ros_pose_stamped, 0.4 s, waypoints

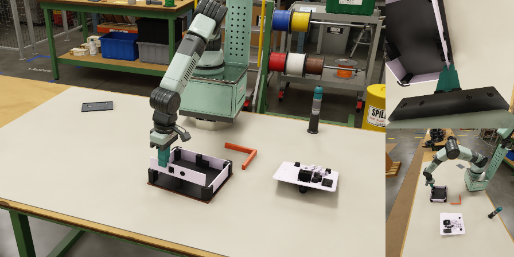R 551 9 101, -1 -6 -100, 99 -14 0, 3. Camera 1645 509 829, -84 -31 -45, -34 94 0
pose: {position: {x: 0.5509, y: 0.0092, z: 0.1007}, orientation: {x: 0.755, y: 0.655, z: -0.024, w: 0.017}}
gripper: {position: 0.0026}

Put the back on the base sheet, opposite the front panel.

pose: {position: {x: 0.5523, y: 0.0091, z: 0.0984}, orientation: {x: 0.754, y: 0.656, z: -0.022, w: 0.017}}
gripper: {position: 0.0000}
